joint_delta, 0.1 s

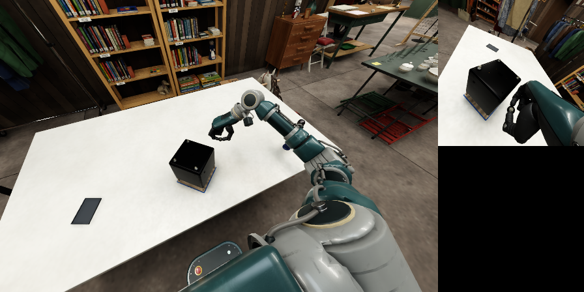R joints 28 52 -20 99 88 -79 -35, 497 -219 217, -9 12 -99, 50 86 5, 5, tips 18 31 107, 18 60 108, 6 44 71, -10 40 63, -21 39 57. Torso joints 761. Base. Head -25 52. Camera 121 -37 715, 55 -26 -79, -43 -90 0

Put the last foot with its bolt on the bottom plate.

R533466469492498474481498t500501499i500497499m500500500r500500500l500500500 B500500500
